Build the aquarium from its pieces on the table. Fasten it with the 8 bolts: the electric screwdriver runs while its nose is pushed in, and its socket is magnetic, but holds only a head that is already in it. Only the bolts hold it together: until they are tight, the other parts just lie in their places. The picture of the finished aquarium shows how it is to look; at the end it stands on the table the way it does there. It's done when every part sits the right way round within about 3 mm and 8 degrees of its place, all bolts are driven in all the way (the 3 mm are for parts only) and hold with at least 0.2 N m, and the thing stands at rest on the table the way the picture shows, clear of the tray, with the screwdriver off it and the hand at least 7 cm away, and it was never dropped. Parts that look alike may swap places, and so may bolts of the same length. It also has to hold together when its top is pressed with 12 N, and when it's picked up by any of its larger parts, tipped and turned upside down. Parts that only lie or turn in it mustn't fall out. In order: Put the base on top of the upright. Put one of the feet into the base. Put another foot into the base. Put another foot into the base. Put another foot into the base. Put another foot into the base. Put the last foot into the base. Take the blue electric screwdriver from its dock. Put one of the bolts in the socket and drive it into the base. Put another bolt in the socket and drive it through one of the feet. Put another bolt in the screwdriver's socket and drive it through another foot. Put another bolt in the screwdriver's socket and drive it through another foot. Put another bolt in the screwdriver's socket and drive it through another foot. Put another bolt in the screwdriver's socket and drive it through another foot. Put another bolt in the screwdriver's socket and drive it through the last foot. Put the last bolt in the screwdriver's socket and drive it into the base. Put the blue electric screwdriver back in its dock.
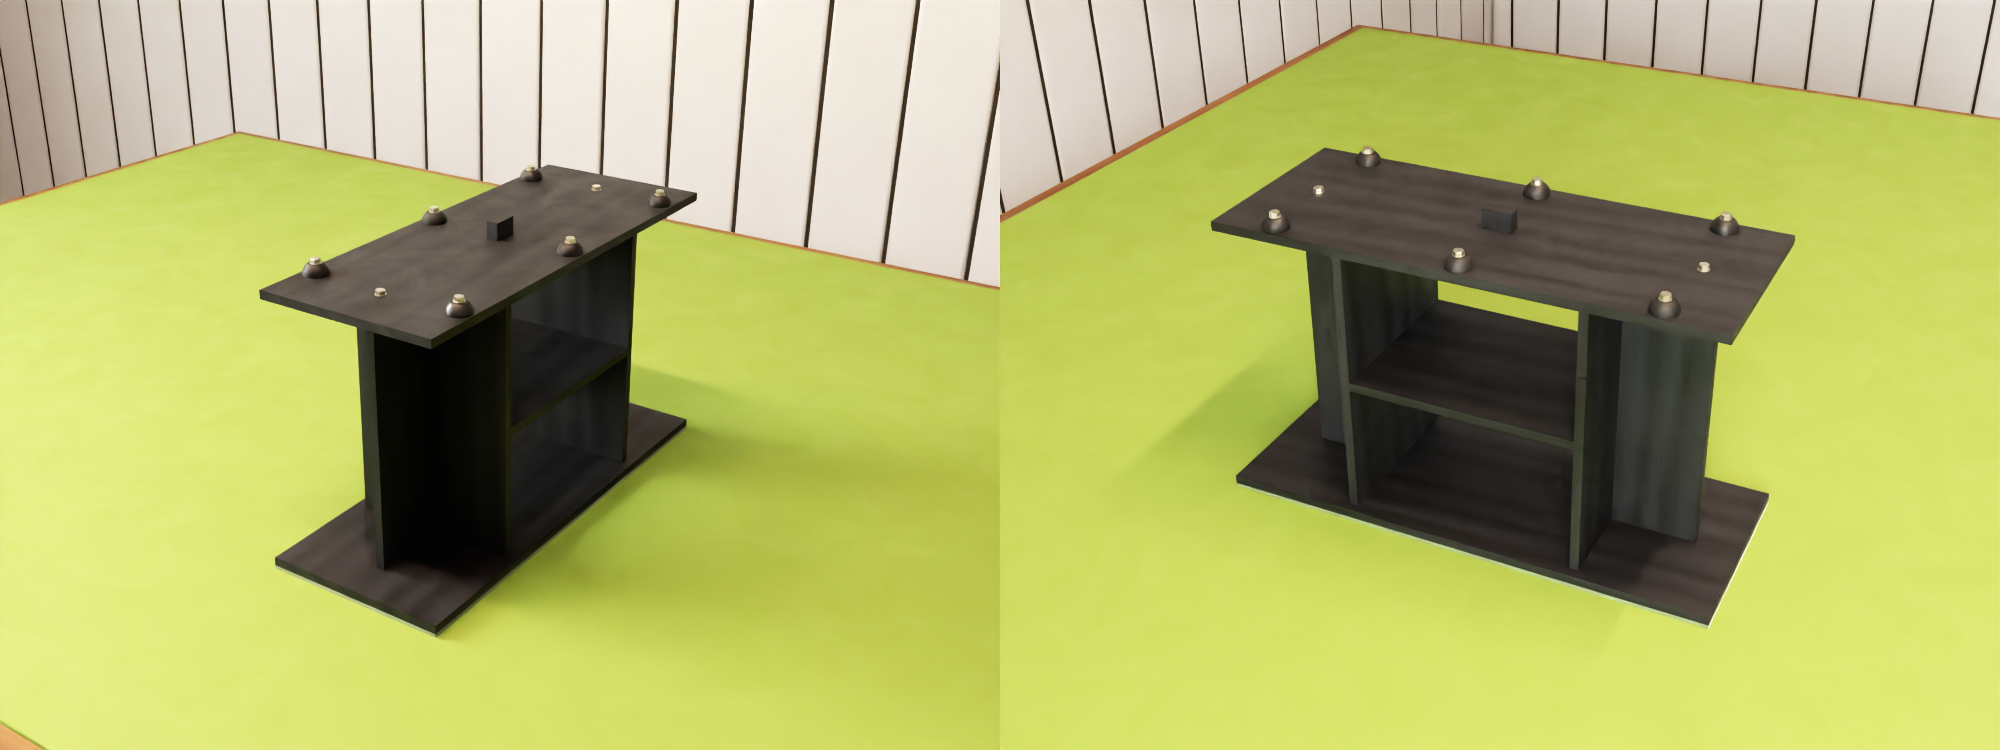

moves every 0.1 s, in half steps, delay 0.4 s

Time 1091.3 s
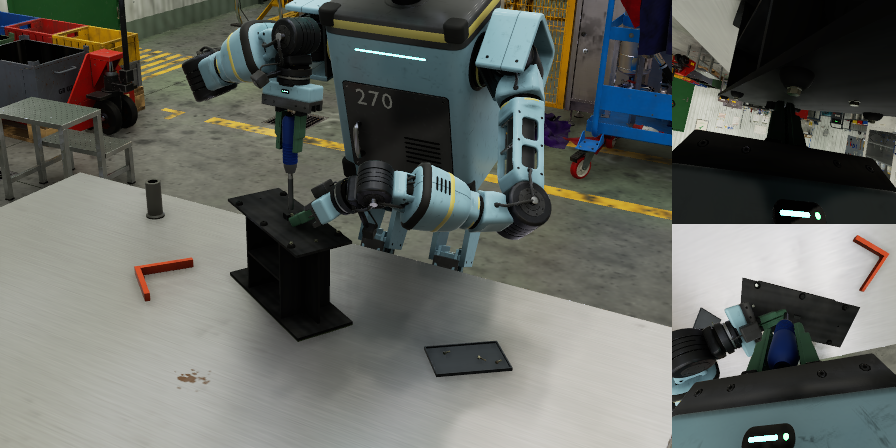C525 R479654662493599489417500555029e435632718 L481692663428555543449500414002e593682655

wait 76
R500502500500494500500
R502506502500486500500
R502510502500480500500
R502510502500480500500
R500508502500486500500
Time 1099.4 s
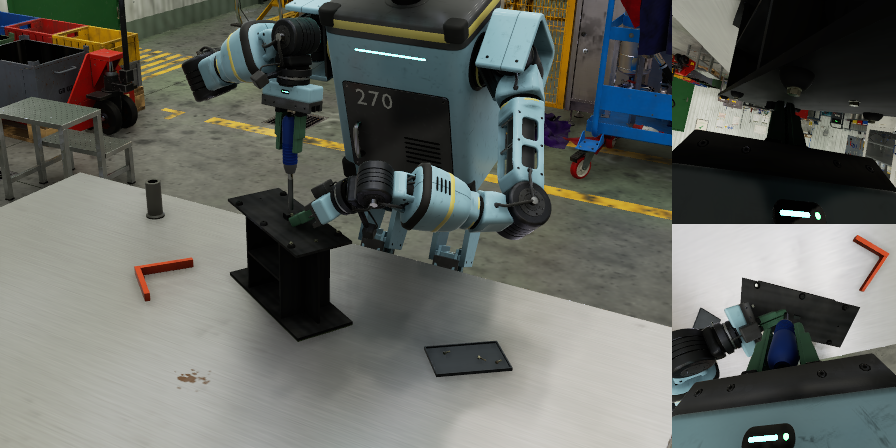C525 R479654662493599489416500555029e435632718 L481692663428555543449500414002e593682655

R500504500
hold
R500500498
R500502500
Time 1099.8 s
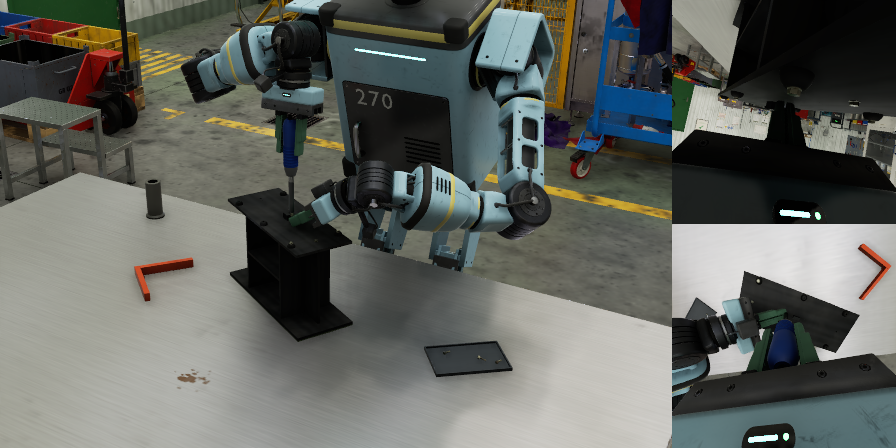C525 R480656662494599488410500544029e434634719 L481692663428555543449500414002e593682655

hold
hold
R500500498
R500500500
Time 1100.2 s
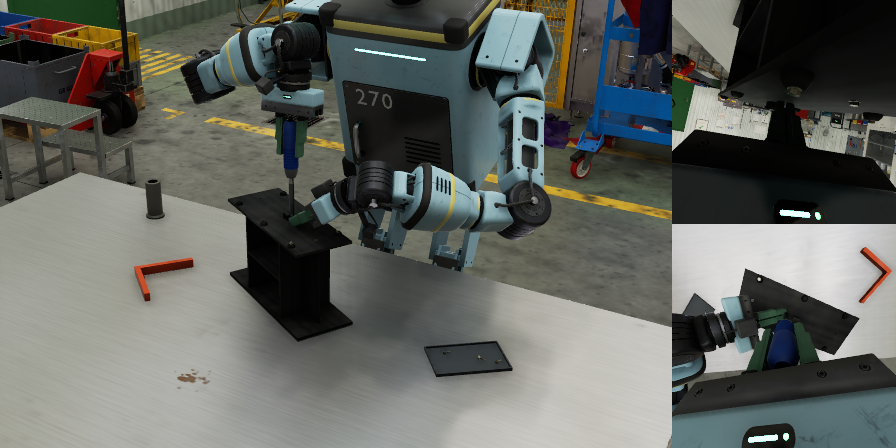C525 R480656662494599488409500542029e434634719 L481692663428555543449500414002e593682655

R500502500
R500504500
hold
hold
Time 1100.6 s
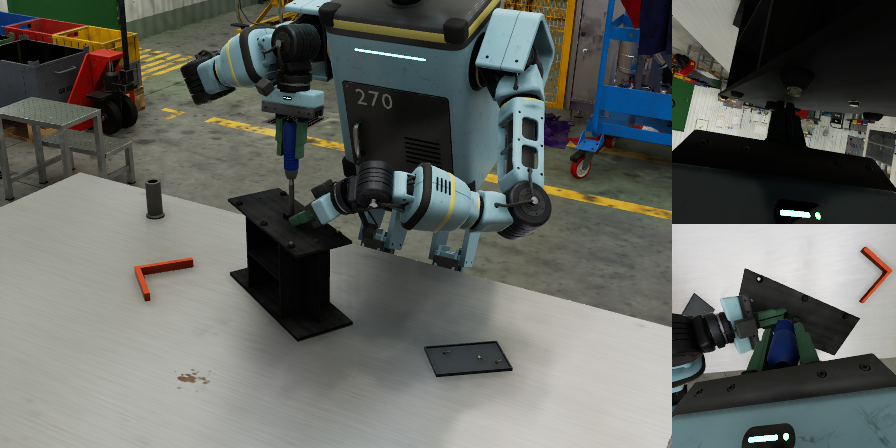C525 R480657662494599488409500542029e434634719 L481692663428555543449500414002e593682655

hold
hold
hold
hold
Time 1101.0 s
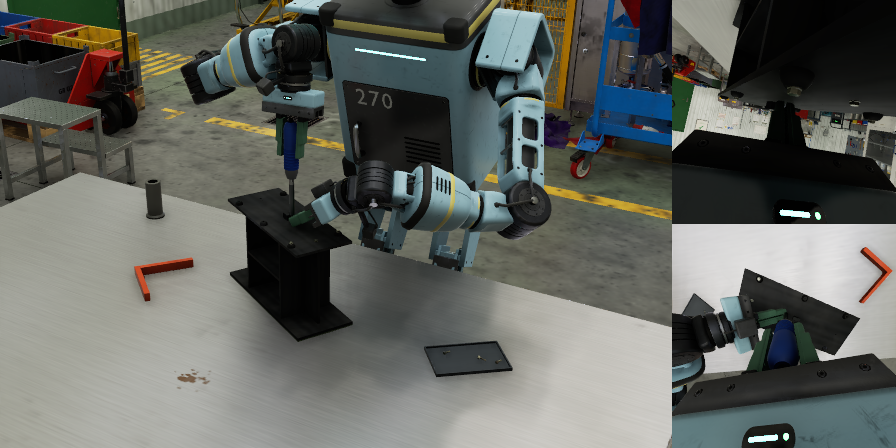C525 R480657662494599487409500542029e434634719 L481692663428555543449500414002e593682655

hold
Re509526494
hold
hold
R498502498 L500510500
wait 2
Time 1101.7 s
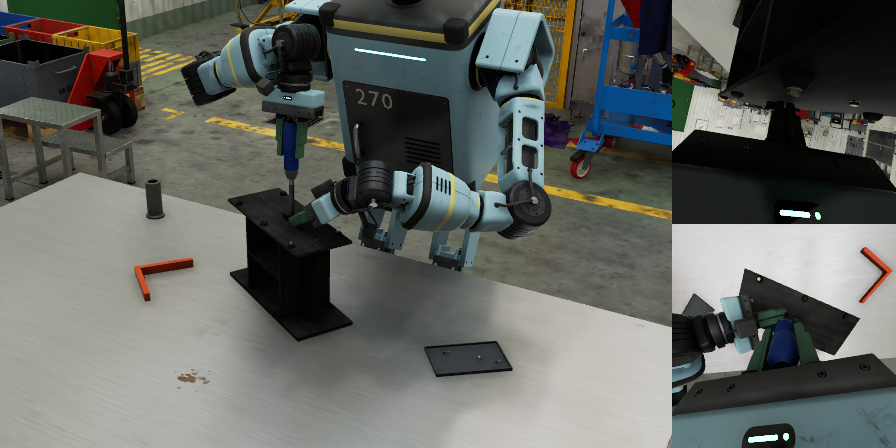C525 R480657662494599487409500542029e435636719 L481692663428555543449500414002e593682655

hold
L500512500
hold
hold
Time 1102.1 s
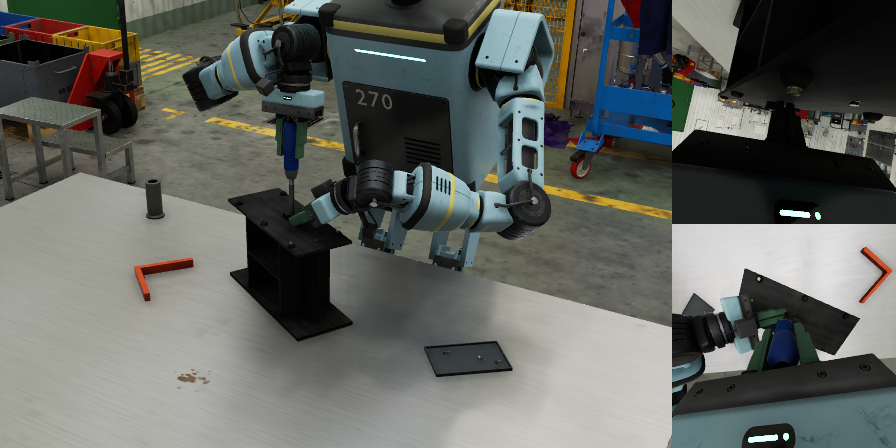C525 R480657662494599488409500542029e435637719 L481692663428555543449500414002e593682654

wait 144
L500510500
L500504500
L500502500
L500500500
L500502500500500500515
L500502500500500500508
hold
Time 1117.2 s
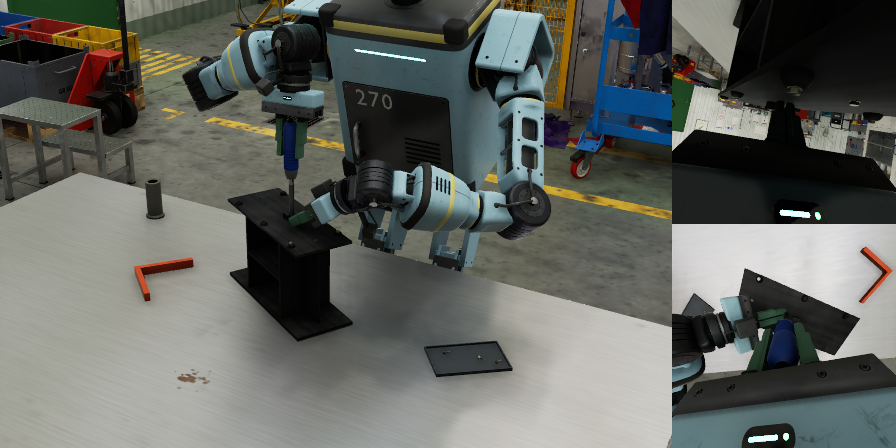C525 R480657662494599488409500542029e435637719 L481692663429556543449500414002e593682654

hold
R500492500 L505496497
R498478500e494470501 L516486491
R486468501e482450512 L536476478497500496500
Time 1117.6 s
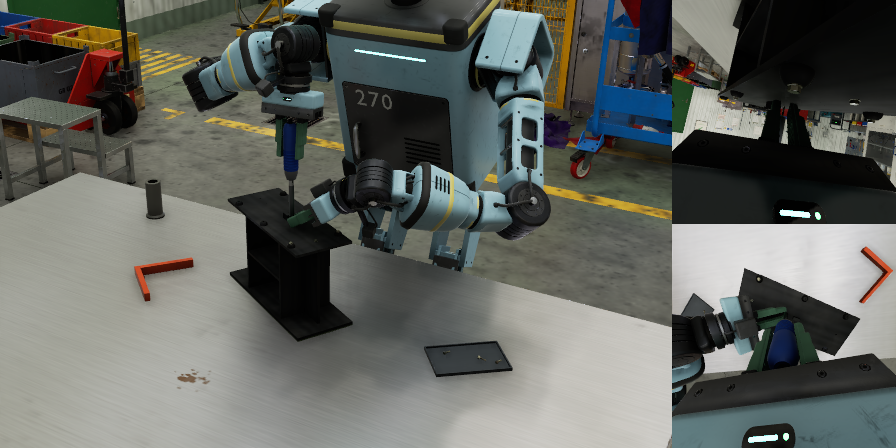C525 R480657662494599488409500542029e435638719 L481692663429556542449500414009e593682654

R458472502e467444527 L562472465494500489500
R444482503e461452538 L581478455488500480500
R442492504e465462538 L590494449484500471500
R455500501e473472530 L593506447481500467500
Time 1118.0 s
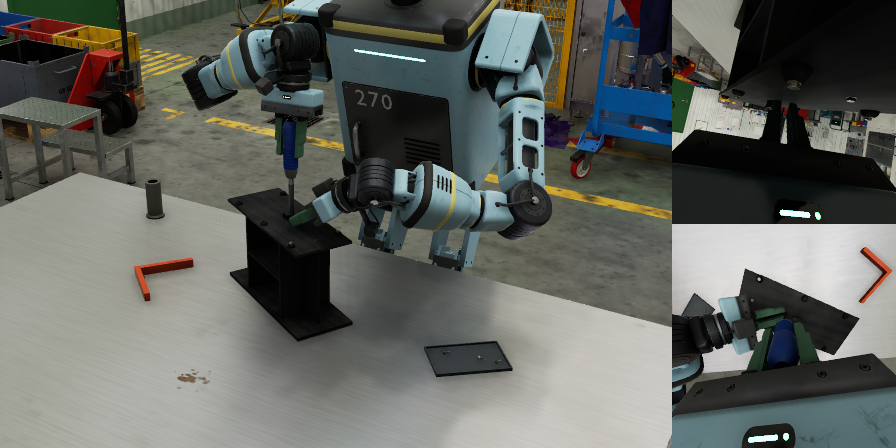C525 R479654662494599488409500542029e433632720 L483690661429556542449500414009e596680653

R474510501 L597514444480500463500
R490510500e492490512 L595512444481500465500
R496510501 L597510444478498464500
R500508500e495486507 L597512446478498464500
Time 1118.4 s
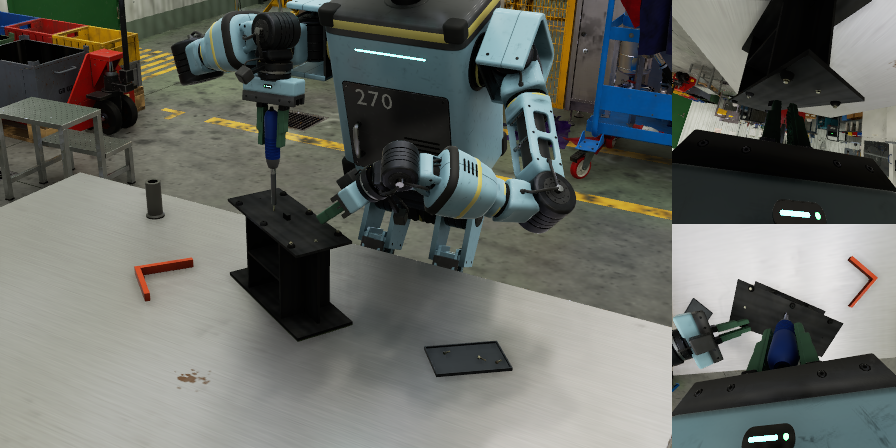C525 R468651663494599488409500542029e426624727 L501687651439571536449500414009e607671646

R500508500 L597516446480500463500
R500500500e497488505 L597524446480500463500
L591538447480500463500
L586554452478498464500
